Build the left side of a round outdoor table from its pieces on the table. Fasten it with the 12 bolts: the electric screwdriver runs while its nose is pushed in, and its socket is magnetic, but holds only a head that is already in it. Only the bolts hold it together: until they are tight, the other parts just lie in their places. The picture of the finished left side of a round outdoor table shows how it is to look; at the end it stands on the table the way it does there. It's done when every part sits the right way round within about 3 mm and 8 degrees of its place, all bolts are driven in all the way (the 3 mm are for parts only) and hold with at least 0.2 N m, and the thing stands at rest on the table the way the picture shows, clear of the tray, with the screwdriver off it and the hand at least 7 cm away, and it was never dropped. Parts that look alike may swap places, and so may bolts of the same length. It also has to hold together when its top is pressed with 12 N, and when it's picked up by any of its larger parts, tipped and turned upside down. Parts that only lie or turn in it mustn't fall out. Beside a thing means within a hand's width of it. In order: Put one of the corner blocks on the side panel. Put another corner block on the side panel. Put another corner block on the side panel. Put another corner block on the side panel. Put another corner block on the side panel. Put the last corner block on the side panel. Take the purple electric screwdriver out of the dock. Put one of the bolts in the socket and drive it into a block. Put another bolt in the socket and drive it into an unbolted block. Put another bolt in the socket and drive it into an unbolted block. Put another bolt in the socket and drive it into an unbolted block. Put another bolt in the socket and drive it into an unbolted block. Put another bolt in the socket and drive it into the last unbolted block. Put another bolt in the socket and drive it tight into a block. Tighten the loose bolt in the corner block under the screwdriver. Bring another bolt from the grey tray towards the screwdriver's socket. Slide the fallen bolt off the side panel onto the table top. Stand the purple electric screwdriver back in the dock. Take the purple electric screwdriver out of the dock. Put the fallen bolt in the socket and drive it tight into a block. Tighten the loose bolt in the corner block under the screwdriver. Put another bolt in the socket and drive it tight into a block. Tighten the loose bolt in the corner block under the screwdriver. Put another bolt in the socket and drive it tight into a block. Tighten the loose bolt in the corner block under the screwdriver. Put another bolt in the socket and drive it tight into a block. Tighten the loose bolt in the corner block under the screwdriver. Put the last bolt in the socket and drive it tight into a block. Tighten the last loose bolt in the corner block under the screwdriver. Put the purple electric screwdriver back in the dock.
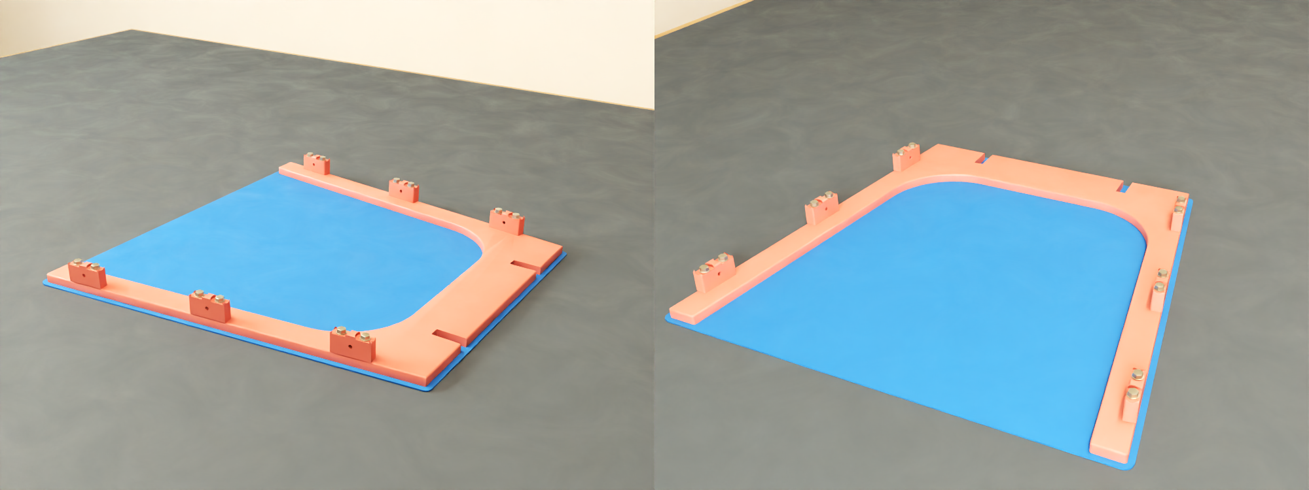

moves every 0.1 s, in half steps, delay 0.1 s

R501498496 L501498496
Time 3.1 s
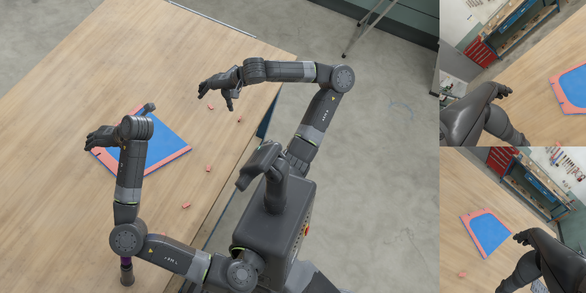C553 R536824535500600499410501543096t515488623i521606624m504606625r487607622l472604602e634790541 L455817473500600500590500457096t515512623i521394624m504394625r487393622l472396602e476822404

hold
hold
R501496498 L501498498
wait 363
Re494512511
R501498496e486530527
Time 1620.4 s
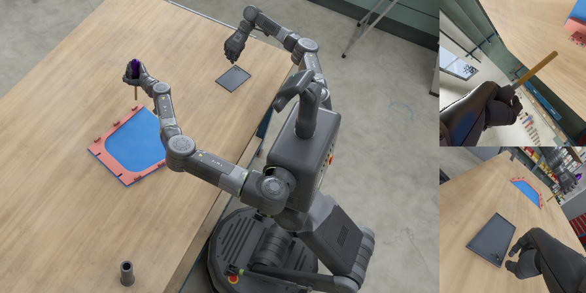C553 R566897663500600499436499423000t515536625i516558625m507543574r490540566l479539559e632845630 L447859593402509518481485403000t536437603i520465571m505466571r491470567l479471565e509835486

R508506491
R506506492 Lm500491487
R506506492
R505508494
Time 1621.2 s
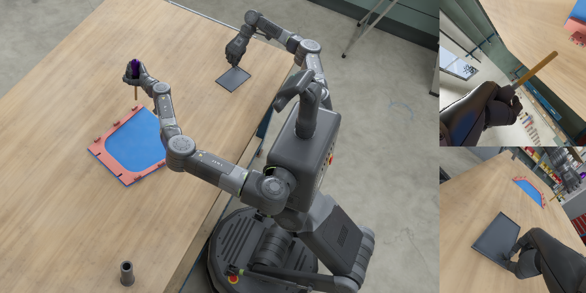C553 R567901662500600499436499423000t515536625i516558625m507543574r490540566l479539559e634846630 L447859593402509518481485403000t536437603i520465571m506466571r491470567l479471565e509835486

R500500497
R501500496
hold
R503496497
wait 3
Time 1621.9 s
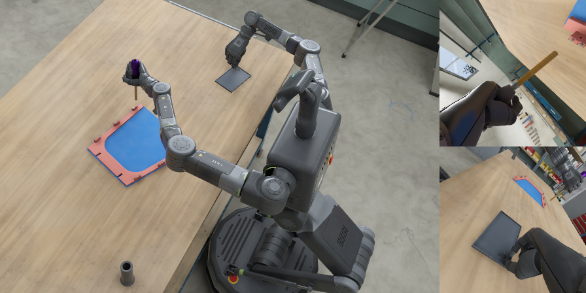C553 R567902662500600499436499423000t515536625i516558625m507543574r490540566l479539559e634847629 L447859593402509518481485403000t536437603i520465571m506466571r491470567l479471565e509835486

Ll500490482
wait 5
R499498494
R496498489
R491498485
R490498484
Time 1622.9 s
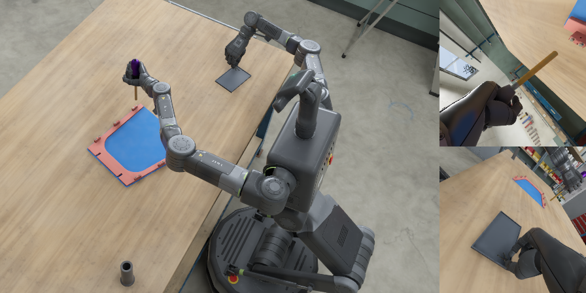C553 R567902661500600499436499423000t515535625i516558625m507543574r490540566l479539559e634847629 L447859593402509518481485403000t536437603i520465571m506466571r491470567l479471565e509835486

R490498484
R491498485 Lm500490488
R491498485
R491498482
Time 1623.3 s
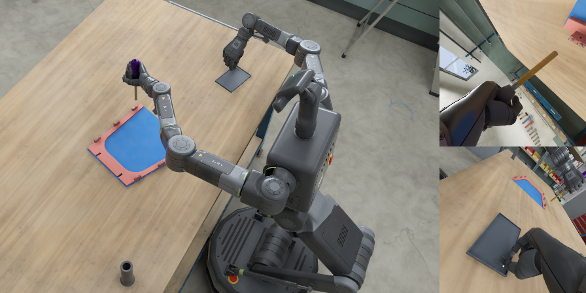C553 R565902659500600499436499423000t515535625i516558625m507543574r490540566l479539559e635847629 L447859593402509518481485403000t536437603i520465571m506466571r491470567l479471565e509835486

R493498484
R494496485
R496496489
R498496490
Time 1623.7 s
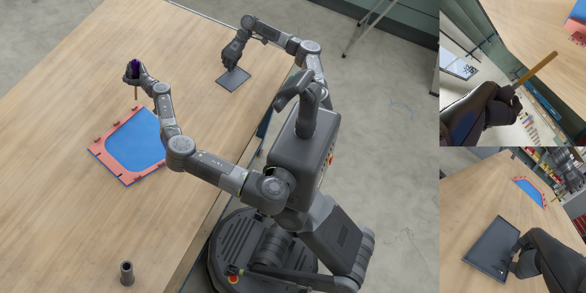C553 R563902656500600499436499423000t515535625i516558625m507543574r490540566l479539559e635847629 L447859593402509518481485403000t536437603i520465571m506466571r491470567l479471565e509835486

hold
R499496494
hold
Ll500490482
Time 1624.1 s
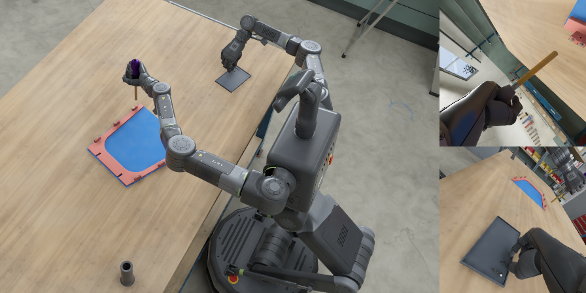C553 R563902655500600499436499423000t515535625i516558625m507543574r490540566l479539559e635847629 L447859593402509518481485403000t536437603i520465571m506466571r491470567l479471565e509835486

Lr498489485
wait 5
Lr499489486
R501494498t500501500i500499500
R498486499 Lm499491487
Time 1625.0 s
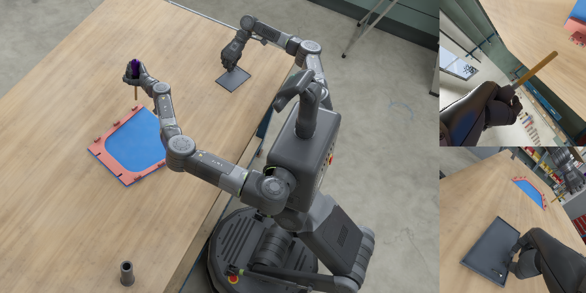C553 R562902655500600499436499423000t515535625i516558625m507543574r490540566l479539559e635847629 L447859593402509518481485403000t536437603i520465571m506466571r491470567l479471565e509835486

R496476502
R495470503
R496470502
R497476500
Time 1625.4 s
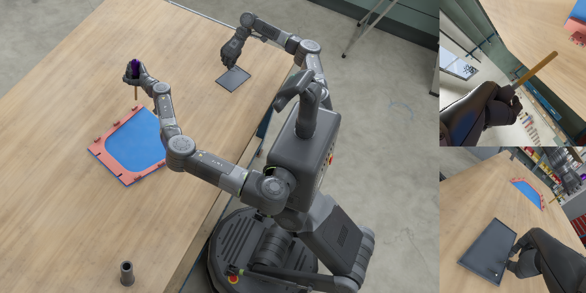C553 R561898656500600499436499423000t515536625i516557625m507543574r490540566l479539559e634846629 L447859593402509518481485403000t536437603i520465571m505466571r491470567l479471565e509835486

R498484499
R498490499
R500492497
hold
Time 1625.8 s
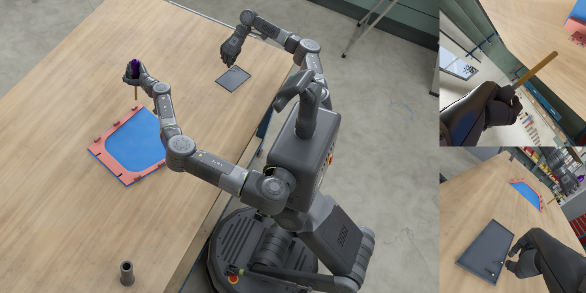C553 R561896656500600499436499423000t515536625i516557625m507543574r490540566l479539559e634846630 L447859593402509518481485403000t536437603i520465571m505466571r491470567l479471565e509835486

hold
Lm500490488
hold
hold
hold
hold
hold
R501496498
hold
hold
hold
hold
hold
hold
hold
hold
hold
Lm500491487
hold
hold
hold
hold
Lr499489486
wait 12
Li502492486
Lm500490488
hold
hold
hold
hold
hold
R503496497500496500500t500505500i500496500
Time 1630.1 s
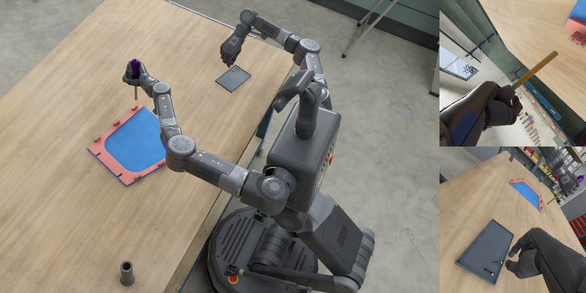C553 R561896656500600499436499423000t515536625i516557625m507543574r490540566l479539559e633846630 L447859593402509518481485403000t536437603i520465571m506466571r491470567l479471565e509835486

R503496497500484500500
R503498497500470500500t500506500i500495500
R501498496501458498500t500502500 Li501492486
R503498497503454500500t501506498i501495498m500500499r500500499
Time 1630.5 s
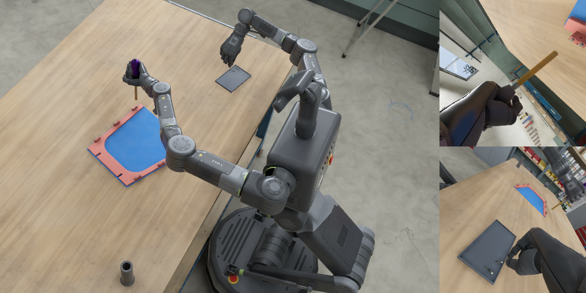C553 R561896656500600499444499417000t515540625i516554626m507543574r490540566l479539559e630846630 L447859593402509518481485403000t536437603i520465571m506466571r491470567l479471565e509835486

R503496497500456500500t501511496i502490496m500500497r500500497l500500498
R503496497500464500500t501513495i502488495l501500497
R501496496500474500500m500500497r500500497
R503498497501484498500m500500497r500500497l501501497
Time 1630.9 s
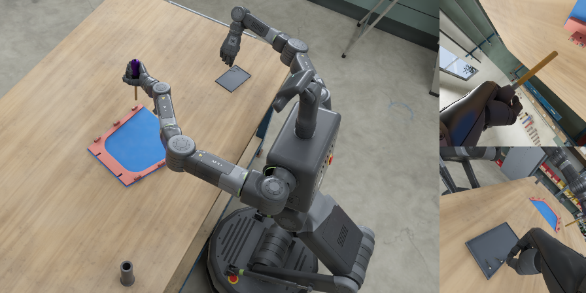C553 R561896656500600499472499404000t515543624i516553625m507543571r490540564l479539557e620846629 L447859593402509518481485403000t536437603i520465571m506466571r491470567l479471565e509835486

Rm500500497r500500497
R501498496500496500500m500500497r500500497l500500498
Rm500500497r500500497l500500498
Rm500500497l500500498 Lr499489487
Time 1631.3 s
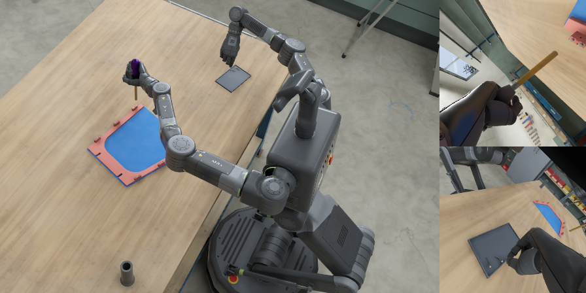C553 R562896656500600499478499403000t515543624i516553625m507543568r491540560l479539554e618846628 L447859593402509518481485403000t536437603i520465571m506466571r491470567l479471565e509835486

Rm500500497r500501497l500501498
Rm500500497
Rm500501498l500501499
Rr499501499l500501499
Rm500501499
Rm500501499r499501499l500501499
Rr500501499
Rr500502499 Lm499491487
hold
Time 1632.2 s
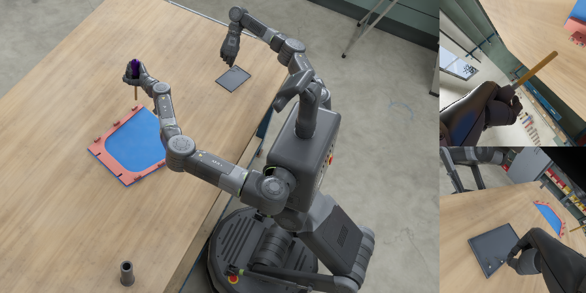C553 R562896656500600499478499403000t515543624i516553625m507545563r490543556l478542551e618846628 L447859593402509518481485403000t536437603i520465571m505466571r491470567l479471565e509835486

hold
Li501491486
Lr498489486
hold
hold
Lr499489486
hold
hold
hold
Lm500490488
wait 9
Lm500491487
R505502497
R511508496
R515512494
R515512494
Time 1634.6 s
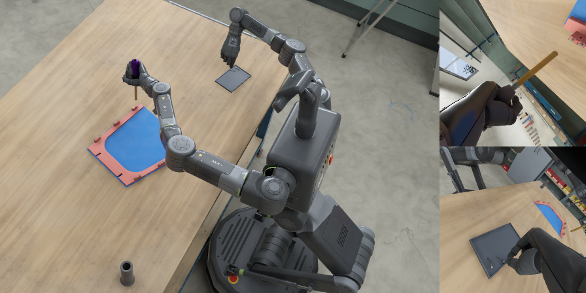C553 R563897656500600499478499402000t515543624i516553625m507545563r490543556l478542551e618846628 L447859593402509518481485403000t536437603i520465571m505466571r491470567l479471565e509835486

R512512494
R509508495
R507504495
hold
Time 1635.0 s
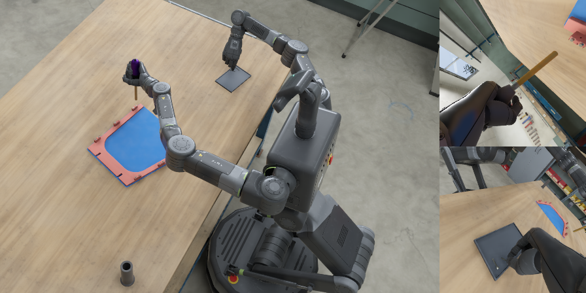C553 R565900656500600499478499403000t515543624i516553625m507545563r490543556l478542551e621848629 L447859593402509518481485403000t536437603i520465571m505466571r491470567l479471565e509835486

R503498497
hold
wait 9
R503500497503498500500
R503502500
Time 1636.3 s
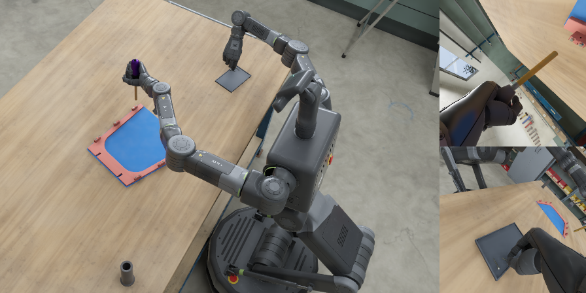C553 R565900656500600499478499403000t515543624i516553625m507545563r490543556l478542551e622848629 L447859593402509518481485403000t536437603i520465571m505466571r491470567l479471565e509835486

R503504500 Lr499489485
R501504498
hold
R501500498
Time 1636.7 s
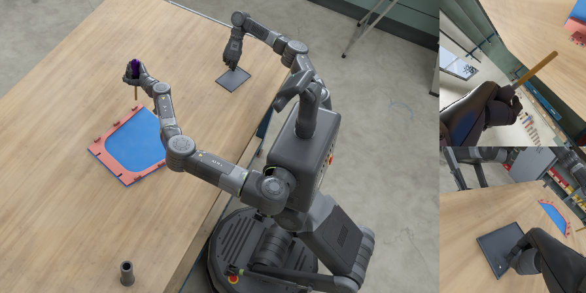C553 R565902656500600500479500402000t515543624i516553625m507545563r490543556l478542551e621848629 L447859593402509518481485403000t536437603i520465571m506466571r491470567l479471565e509835486

Lm500490488
hold
R503500497
hold
Lr499489486
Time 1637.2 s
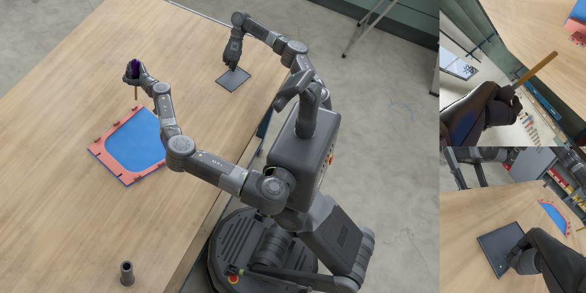C553 R565902656500600500479500402000t515543624i516553625m507545563r490543556l478542551e621848628 L447859593402509518481485403000t536437603i520465571m506466571r491470567l479471565e509835486

hold
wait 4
R499498494
R497498485e502496501
R493498477
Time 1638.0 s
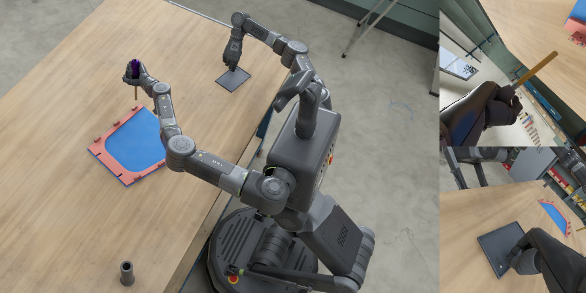C553 R565903656500600500478500402000t515543624i517552625m507545563r490543556l478542551e621849628 L447859593402509518481485403000t536437603i520465571m506466571r491470567l479471565e509835486

R494496472t501508498i501493498 Ll499490483
R494496472t502509497i501492497m500500501r500500501
R494496472t502510497i502490497
R494498472i502490496r499500500 Ll500490483
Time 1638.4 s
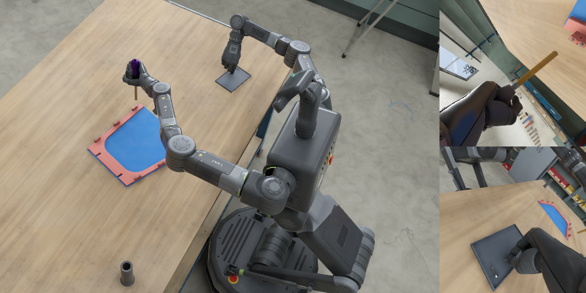C553 R564903651500600500479500402000t514544624i517551625m507545563r490543556l478542551e624848629 L447859593402509518481485403000t536437603i520465571m506466571r491470567l479471565e509835486

R494498472r500500499
R496496473t502510496i501490496m500500499
R496498473
R495498475
